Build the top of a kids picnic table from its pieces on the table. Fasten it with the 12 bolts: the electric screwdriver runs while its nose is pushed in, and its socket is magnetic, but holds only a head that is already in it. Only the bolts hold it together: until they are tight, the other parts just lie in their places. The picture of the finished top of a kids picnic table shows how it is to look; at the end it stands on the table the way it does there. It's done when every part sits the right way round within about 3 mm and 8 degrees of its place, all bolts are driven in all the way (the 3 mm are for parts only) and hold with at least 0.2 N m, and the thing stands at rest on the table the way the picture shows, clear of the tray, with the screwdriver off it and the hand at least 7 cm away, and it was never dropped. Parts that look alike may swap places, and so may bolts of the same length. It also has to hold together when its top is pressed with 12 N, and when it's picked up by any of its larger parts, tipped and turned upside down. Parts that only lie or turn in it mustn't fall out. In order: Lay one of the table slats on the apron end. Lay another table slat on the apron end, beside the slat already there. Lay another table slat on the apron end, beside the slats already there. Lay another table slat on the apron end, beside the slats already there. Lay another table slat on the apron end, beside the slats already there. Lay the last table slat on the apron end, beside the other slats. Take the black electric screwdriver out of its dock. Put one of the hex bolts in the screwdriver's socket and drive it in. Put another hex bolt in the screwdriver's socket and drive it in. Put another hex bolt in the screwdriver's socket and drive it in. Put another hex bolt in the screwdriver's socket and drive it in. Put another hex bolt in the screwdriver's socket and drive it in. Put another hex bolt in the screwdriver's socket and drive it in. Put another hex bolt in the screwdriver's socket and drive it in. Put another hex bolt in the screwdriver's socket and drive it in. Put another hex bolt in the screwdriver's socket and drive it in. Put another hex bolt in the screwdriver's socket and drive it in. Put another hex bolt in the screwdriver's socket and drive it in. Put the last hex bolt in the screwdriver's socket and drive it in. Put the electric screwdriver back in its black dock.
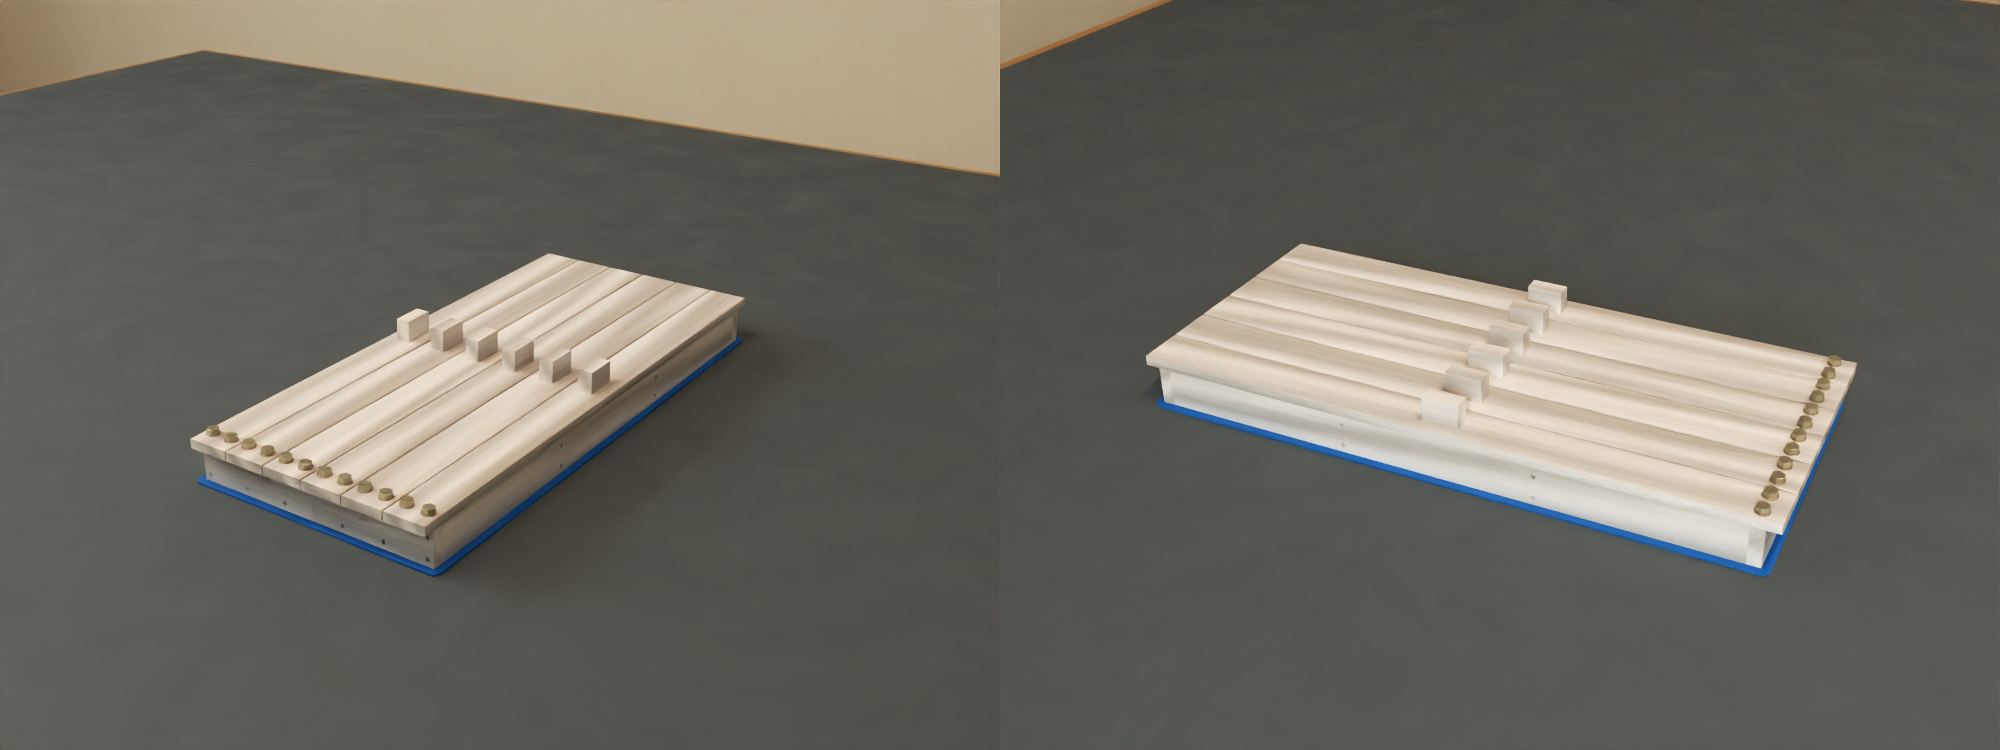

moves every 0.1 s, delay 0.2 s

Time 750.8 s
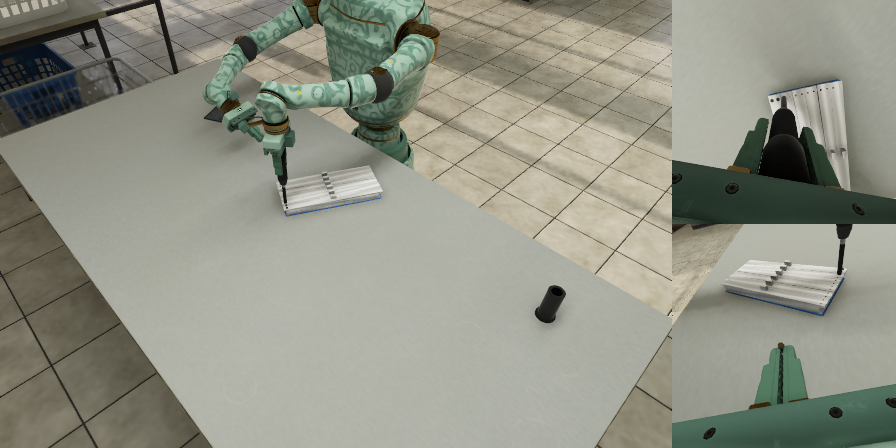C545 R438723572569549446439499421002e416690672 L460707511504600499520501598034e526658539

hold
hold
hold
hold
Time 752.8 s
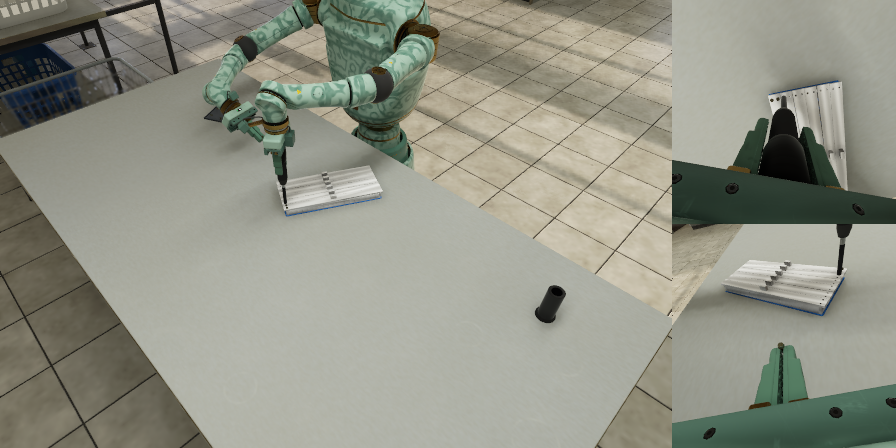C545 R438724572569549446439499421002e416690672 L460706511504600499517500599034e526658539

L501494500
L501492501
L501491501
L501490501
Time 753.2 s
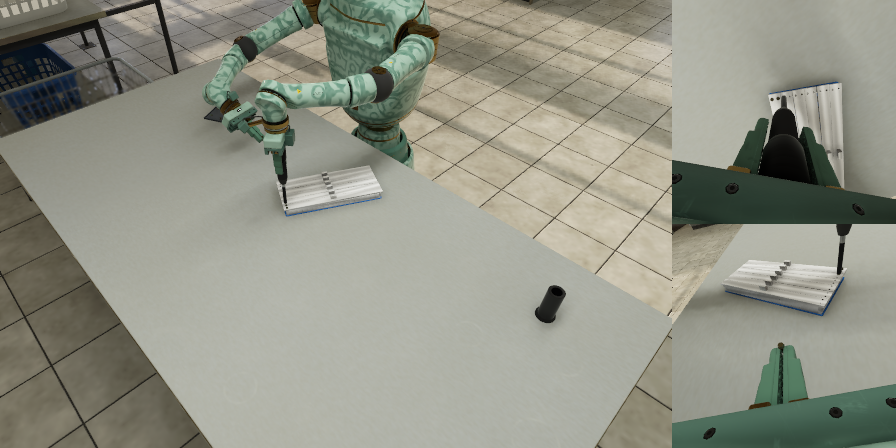C545 R438724572569549446439499421002e416690672 L460705511504600499515500599034e526657539

L500488500
L501485500
L501485501
L501490501
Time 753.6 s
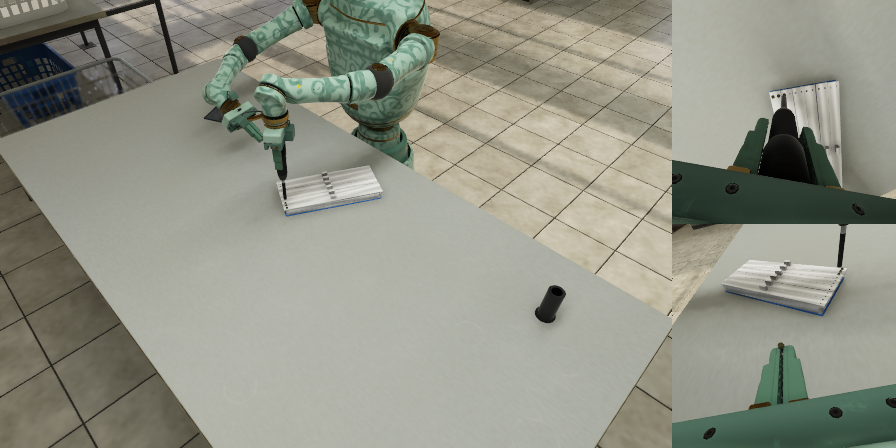C545 R438724572569549446439499421002e416690672 L460700511504600499515500599034e526654539

hold
hold
hold
hold
hold
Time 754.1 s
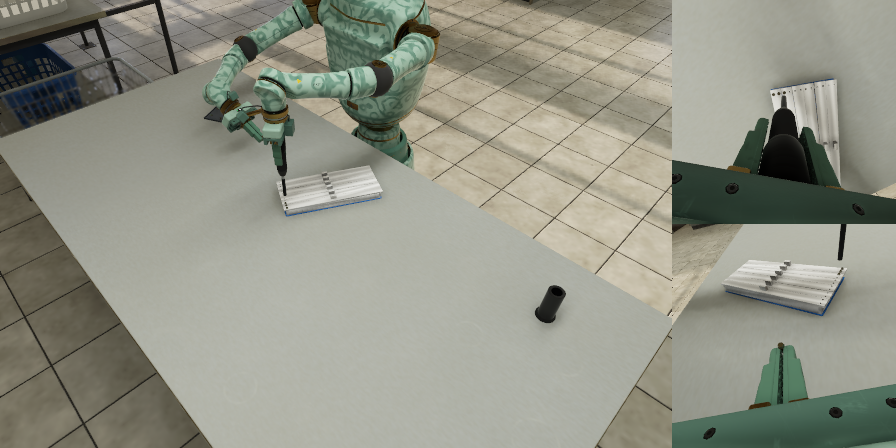C545 R438724572569549446439499421002e416690672 L460698511504600499515500599034e526653539

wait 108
L500497502
L499494503
L497490509
L494486517500501500500
L491485528500503500500
L487485539500503500500
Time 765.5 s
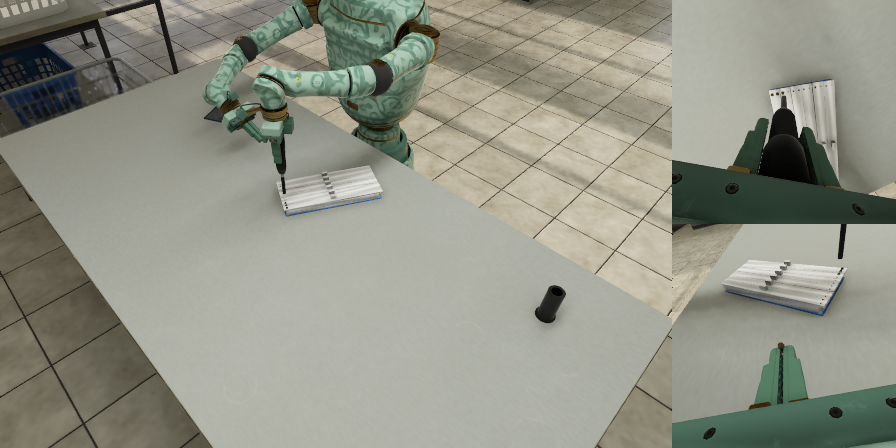C545 R438724572569549446439499421002e416690672 L459696513504600499515500599034e525652540

L484486546500503500500e493487506
L482486549500504500500
L482486550501504500500
L482486550501504500500
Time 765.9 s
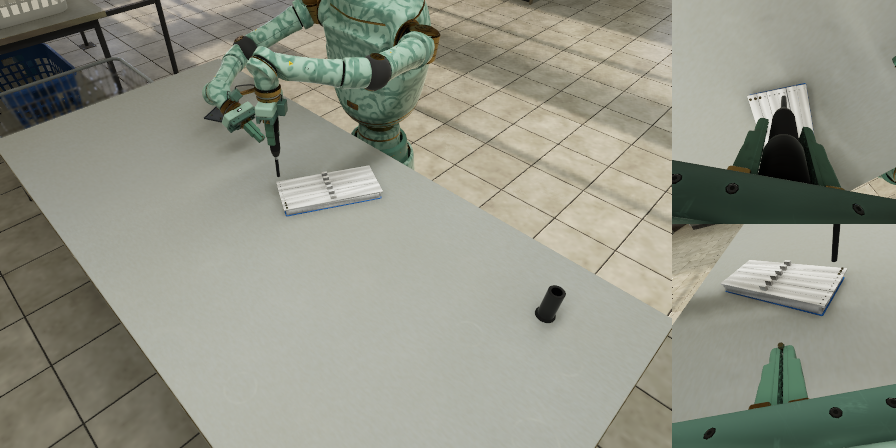C545 R438724572569549446439499421002e416690672 L454691528504600498519501598034e524648541

L483485550500504500500
L483485550500504500500
L484486548500504500500
L485489544500504500500
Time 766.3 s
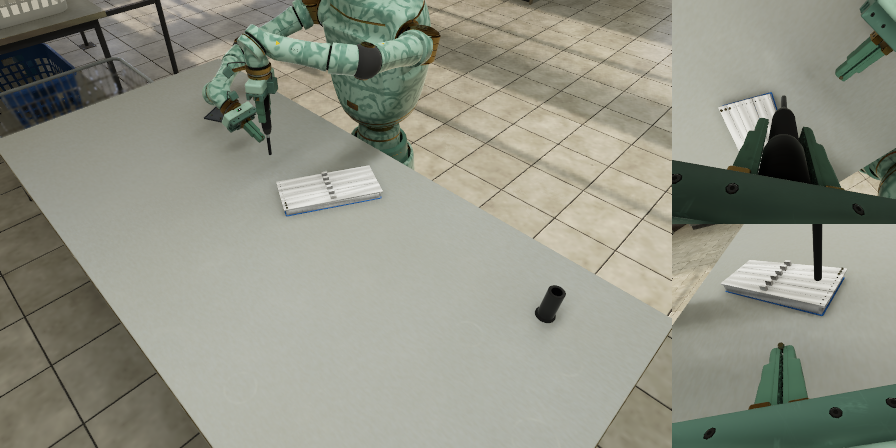C545 R438724572569549446439499421002e415690672 L446686549504600498525501597034e517643547

L487493537500503500500
L491498527501502500500
L495501517501502501500
L498502508
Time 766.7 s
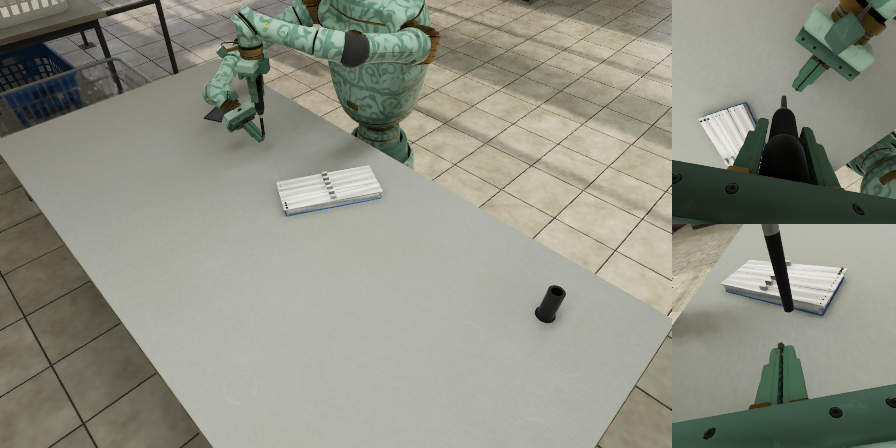C545 R438724572569549446439499421002e415690672 L440681567504600498530501595034e510639556

L500501503
hold
hold
L501499500
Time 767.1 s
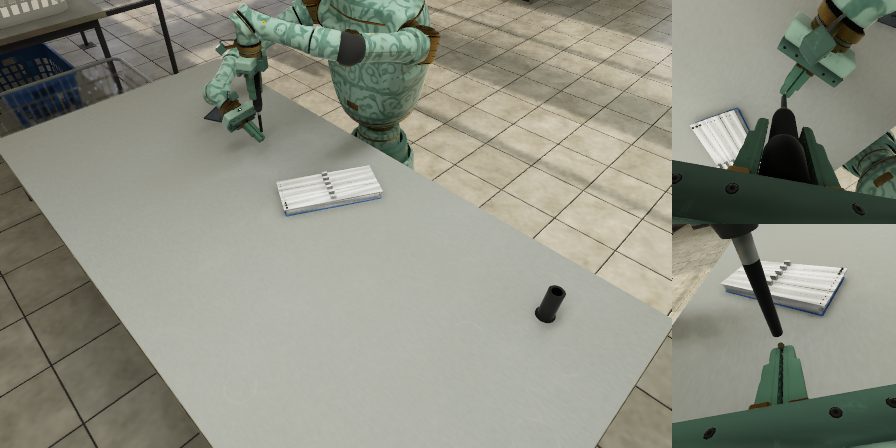C545 R438724572569549446439499421002e415690672 L438683572503600499532500595034e508640557

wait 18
L501499501
L501501501
L501504501
L501505501
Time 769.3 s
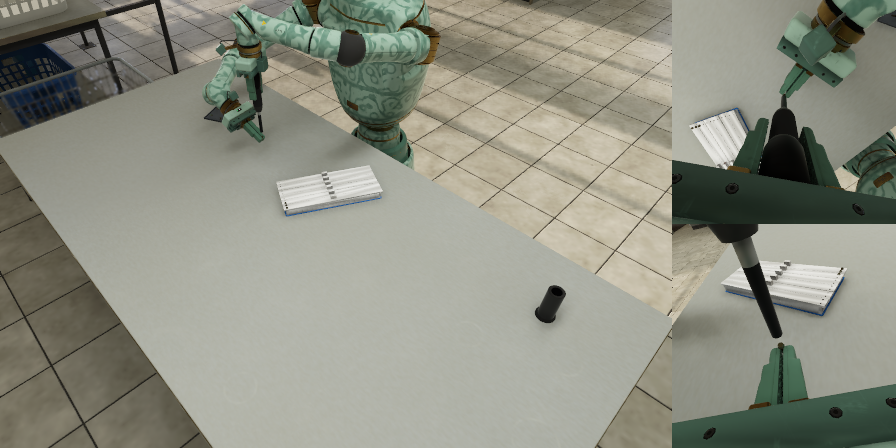C545 R438724572569549446439499421002e415690672 L438683572503600499532500595034e508640557

L501504501
L501503500
L500502500
R500499501 L500501501
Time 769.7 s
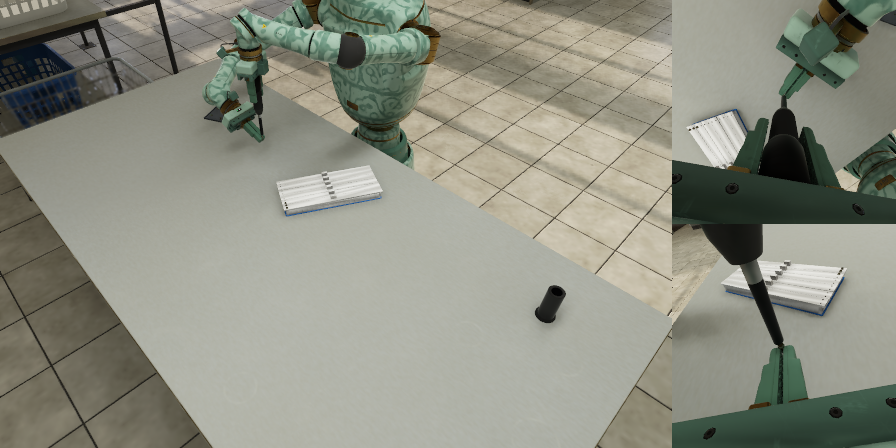C545 R438724572569549446439499421002e415690672 L438686572503600499532500595034e508642556

L501501502
hold
L501500501
L501500500
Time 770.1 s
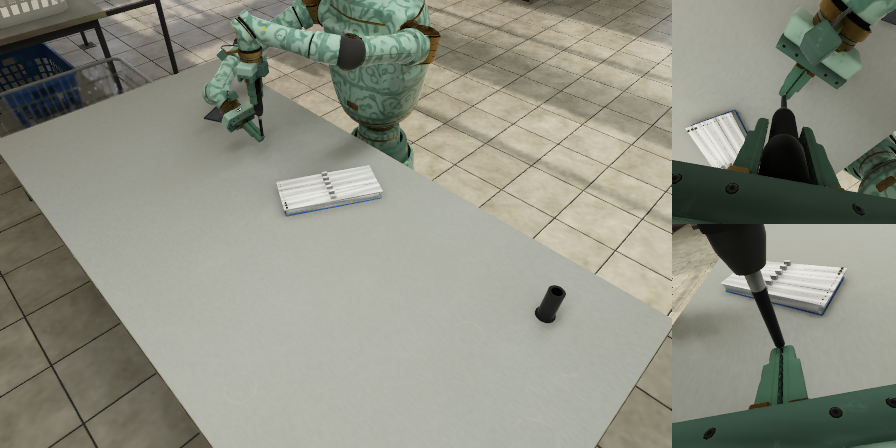C545 R438724572569548446439499421002e415690672 L438687572503600499532500595034e508642556

L501501500
hold
hold
hold
